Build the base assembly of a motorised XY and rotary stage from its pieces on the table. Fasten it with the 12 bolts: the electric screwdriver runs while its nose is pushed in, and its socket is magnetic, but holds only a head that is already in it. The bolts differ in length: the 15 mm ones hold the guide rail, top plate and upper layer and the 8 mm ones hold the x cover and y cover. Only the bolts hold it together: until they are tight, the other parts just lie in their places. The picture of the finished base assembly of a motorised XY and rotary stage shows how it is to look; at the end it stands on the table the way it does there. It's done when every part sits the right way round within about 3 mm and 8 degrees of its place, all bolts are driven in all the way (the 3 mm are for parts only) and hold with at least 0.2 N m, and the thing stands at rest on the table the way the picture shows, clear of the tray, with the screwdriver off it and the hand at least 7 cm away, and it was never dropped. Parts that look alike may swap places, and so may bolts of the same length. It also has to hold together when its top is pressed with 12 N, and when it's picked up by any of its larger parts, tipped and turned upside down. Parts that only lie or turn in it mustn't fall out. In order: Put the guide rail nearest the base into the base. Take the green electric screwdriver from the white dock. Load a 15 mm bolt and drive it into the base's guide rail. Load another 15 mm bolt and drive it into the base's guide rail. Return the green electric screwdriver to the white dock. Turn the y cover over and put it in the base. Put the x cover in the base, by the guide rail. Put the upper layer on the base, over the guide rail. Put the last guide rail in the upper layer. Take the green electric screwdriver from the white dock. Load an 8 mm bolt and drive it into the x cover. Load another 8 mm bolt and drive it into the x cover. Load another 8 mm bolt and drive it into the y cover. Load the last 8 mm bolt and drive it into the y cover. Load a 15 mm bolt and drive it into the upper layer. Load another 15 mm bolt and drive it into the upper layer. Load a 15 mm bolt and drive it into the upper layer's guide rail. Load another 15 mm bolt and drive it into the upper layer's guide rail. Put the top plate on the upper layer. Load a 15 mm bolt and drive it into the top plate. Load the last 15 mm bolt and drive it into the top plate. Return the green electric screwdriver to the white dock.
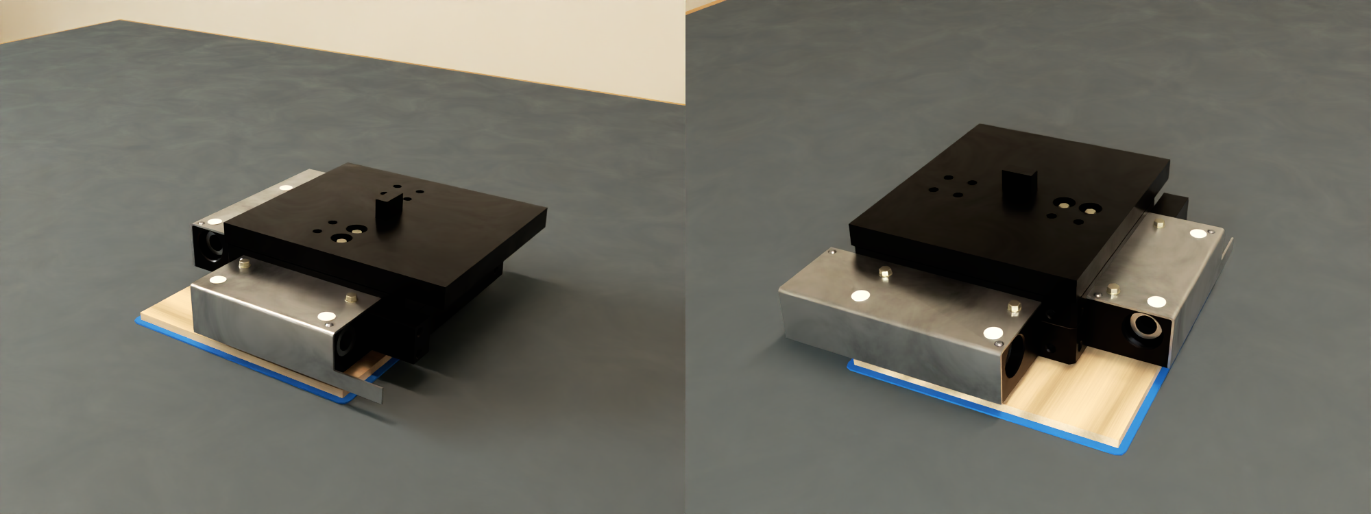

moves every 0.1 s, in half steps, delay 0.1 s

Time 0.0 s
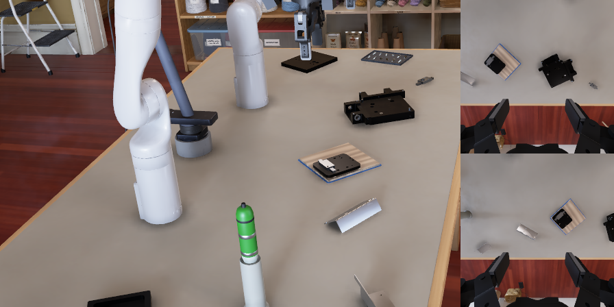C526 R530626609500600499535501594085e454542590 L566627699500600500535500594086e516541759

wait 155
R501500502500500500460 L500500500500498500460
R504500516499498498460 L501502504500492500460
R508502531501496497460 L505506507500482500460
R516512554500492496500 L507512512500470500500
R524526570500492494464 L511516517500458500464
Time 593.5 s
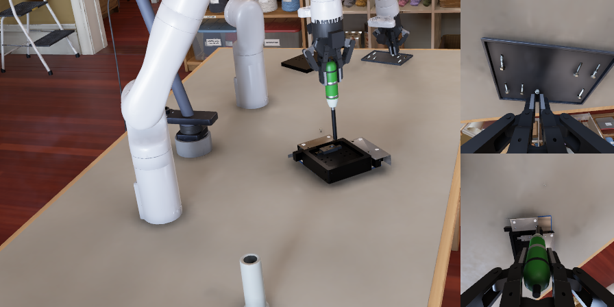C526 R545663664501600499594500534031e490553615 L617711838517595527415500552006e560571802

R497516497
hold
hold
hold
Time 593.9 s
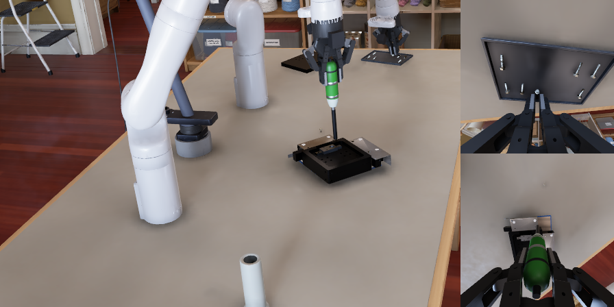C526 R545663664501600499594499534031e490553615 L617711838517595527415500552006e560571802

L500498500
R496516500
hold
L500500500
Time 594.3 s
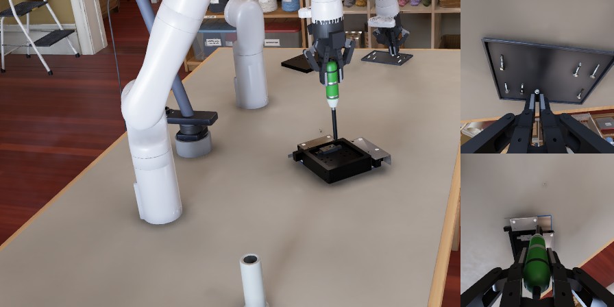C526 R545663664501600499594500534031e490554616 L617710838517595527415500552006e560571802

R496518500 L500502500
hold
hold
R493516498
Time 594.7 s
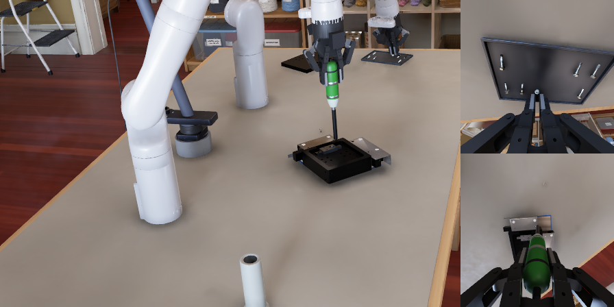C526 R545663664501600499594499534031e490554616 L617711838517595527415500552006e560571802

hold
hold
R496516500
R496518500
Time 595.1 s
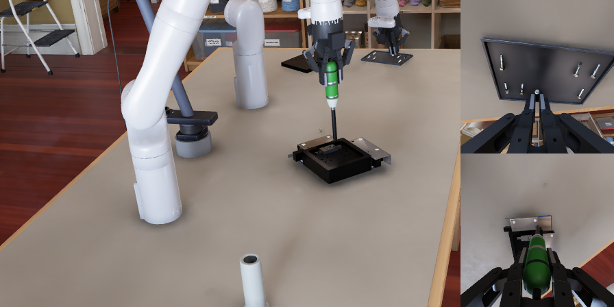C526 R545664664501600499594500534031e490554616 L617711838517595527415500552006e560571802

L498498501
hold
hold
hold
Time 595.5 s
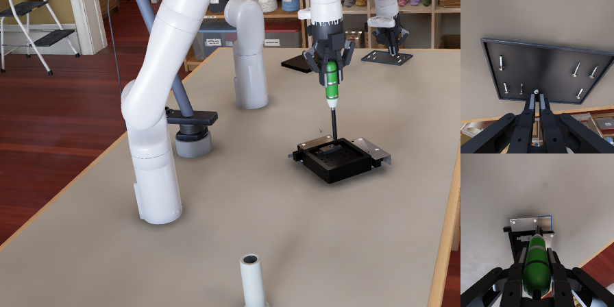C526 R545664664501600500594499534031e490554615 L617710838517595527415500552006e559571802

R495516498 L500502500
R496516500
hold
hold
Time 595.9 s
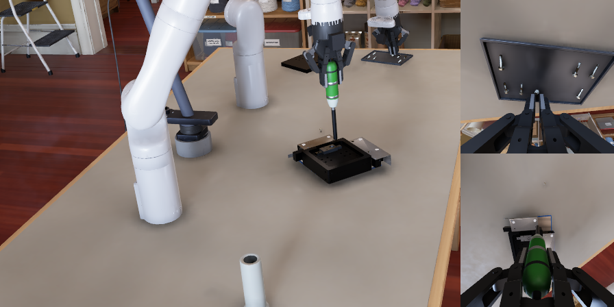C526 R545664664501600499594500534031e490554616 L617711838517595527415500552006e559571802

R496518500
hold
hold
L500500500500500500494
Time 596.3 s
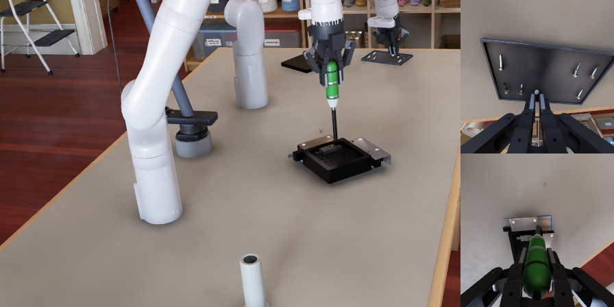C526 R545664664501600499594500534031e491554616 L617711838517595527415500552006e559571802

hold
hold
hold
hold
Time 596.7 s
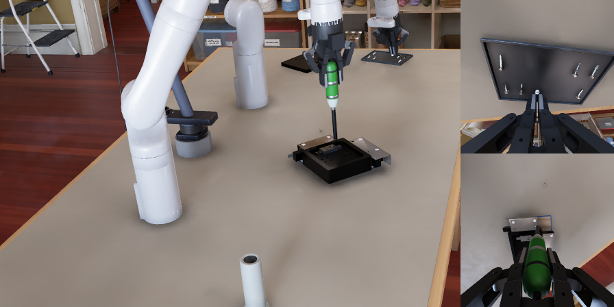C526 R545664664501600499594499534031e490554616 L617711838517595527415500552002e559571802

hold
hold
hold
R495516498
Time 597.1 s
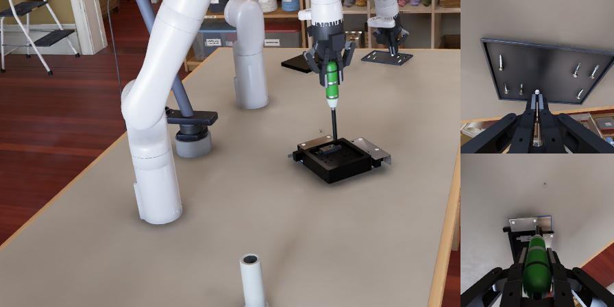C526 R545665664501600499594500534031e491554616 L617711838517595527415500552002e559571802

hold
hold
R494516496499502503500
R495516498
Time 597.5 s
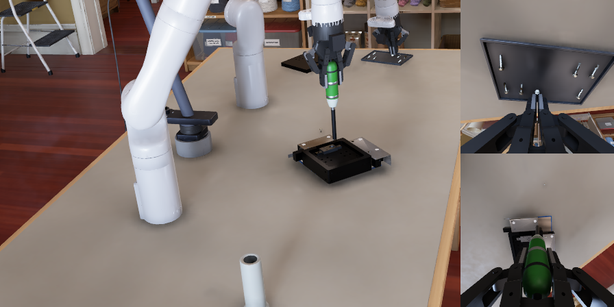C526 R545665664501600499594500534031e491554616 L617711838517595527415500552002e559571802

hold
R496518500
hold
R494518496
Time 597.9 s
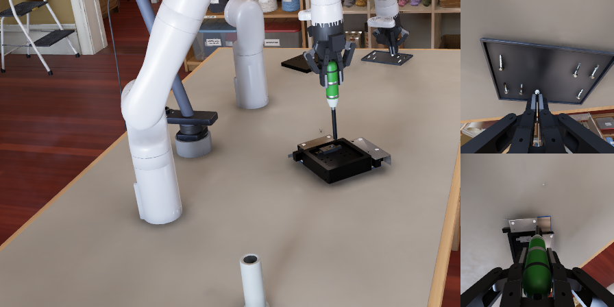C526 R545665664501600499594499533031e490554616 L617711838517595527415500552002e559571802

hold
hold
L500500500500500500514
hold
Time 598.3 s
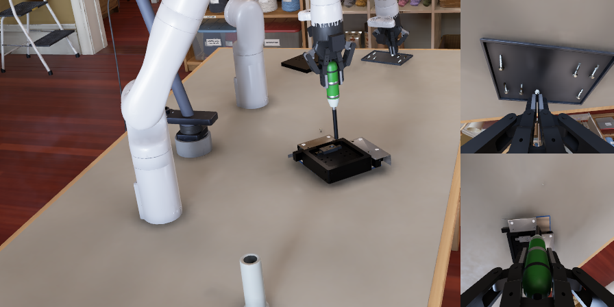C526 R545665664502600500594498533031e490553615 L617711838517595527415500552002e559571802

hold
L500500500500500500504
hold
R495520498
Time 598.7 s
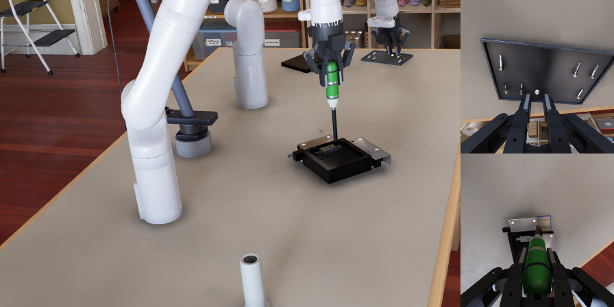C526 R545665664503600500594498533031e490554616 L617711838517595527415500552020e559571802

hold
hold
R491518499
R494518496
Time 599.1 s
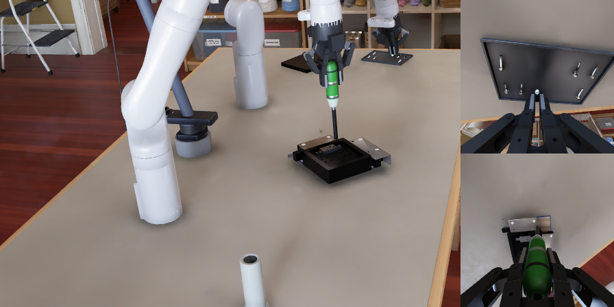C526 R545665664502600499594498533031e490553616 L617711838517595527415500552006e559571802

hold
hold
hold
R493520498
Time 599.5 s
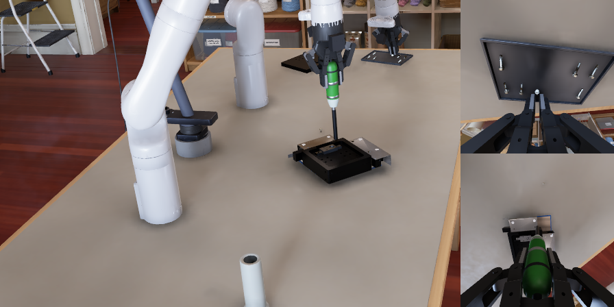C526 R545665664501600500594499533031e490554616 L617711838517595527415500552006e559571802

hold
hold
R494518500
hold
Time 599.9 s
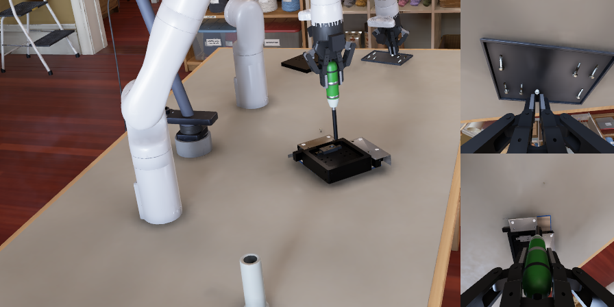C526 R545665664501600500594499534031e490554616 L617710838517595527415500552006e559571802

hold
hold
hold
hold
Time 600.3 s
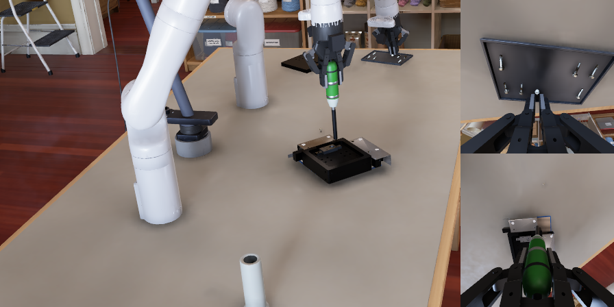C526 R545665664502600499594499533031e490554616 L617711838517595527415500552006e559571802

hold
R494516496
R495510498
R494508500
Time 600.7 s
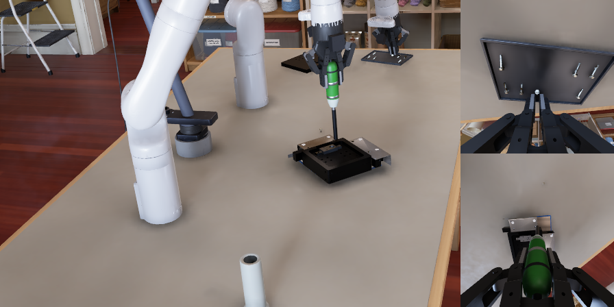C526 R545665664501600500594499533031e490554615 L617711838517595527415500552006e559571802

R495506498
R495506498
hold
hold
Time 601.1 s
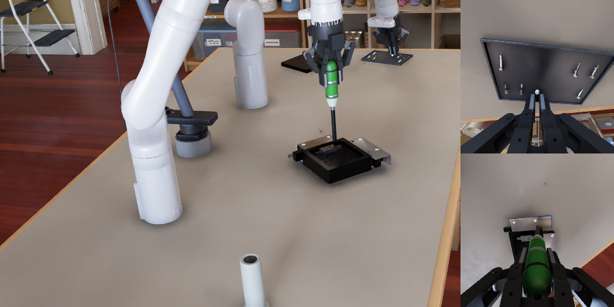C526 R545664664501600499594500534031e490554616 L617711838517595527415500552006e559571802

hold
hold
R497510499
R497512499
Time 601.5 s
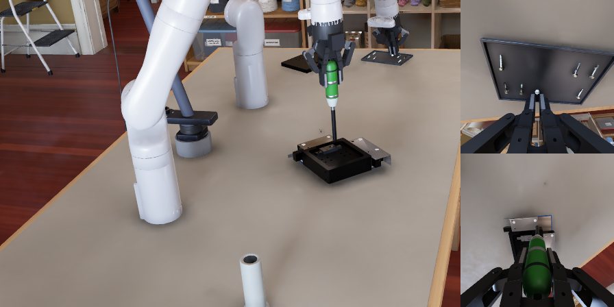C526 R545664664501600499594500534031e490554616 L617711838517595527415500552006e559571802

R497514499
R496514500
R495516498
R496516500
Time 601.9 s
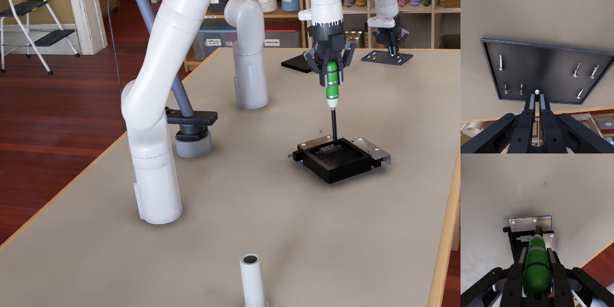C526 R545665664501600499594499533031e490554616 L617710838517595527415500552006e559571802

R495518498
hold
hold
hold
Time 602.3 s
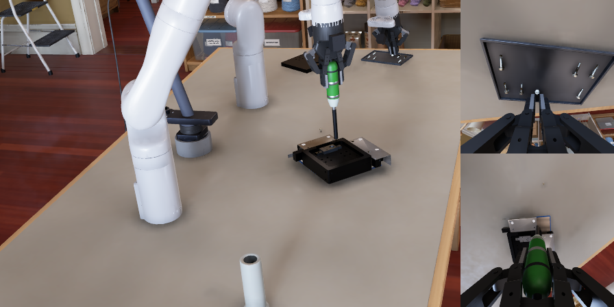C526 R545665664502600500594498533031e490553615 L617711838517595527415500552006e559571802

R494518500
hold
R493520498
hold
